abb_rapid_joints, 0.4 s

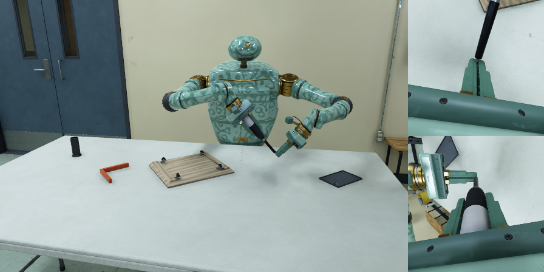R joints 98 23 -72 89 -103 81 25, 558 36 202, 0 65 -76, 26 -74 -62, 31. L joints 85 48 -74 94 -90 75 -75, 559 138 96, 1 -68 -73, -100 -1 0, 2. Torso joints 202. Base. Camera 1825 -62 578, -95 -9 -30, -9 100 -2
T_ROB_R: MoveAbsJ [97.8,22.9,-72.4,88.9,-102.8,81.0,24.7], vmax, fine, tool0;
T_ROB_R: g_MoveTo 31.0;
T_ROB_L: MoveAbsJ [84.7,48.4,-74.0,93.6,-90.0,74.7,-75.3], vmax, fine, tool0;
T_ROB_L: g_MoveTo 1.6;
Set_torso [201.9];
Set_base [0.0,0.0,0.0];

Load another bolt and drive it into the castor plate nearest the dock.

T_ROB_R: MoveAbsJ [97.3,22.2,-72.7,88.7,-103.1,80.3,25.2], vmax, fine, tool0;
T_ROB_R: g_MoveTo 0.8;
T_ROB_L: MoveAbsJ [84.6,48.3,-73.7,93.6,-89.6,74.4,-75.4], vmax, fine, tool0;
T_ROB_L: g_MoveTo 0.0;
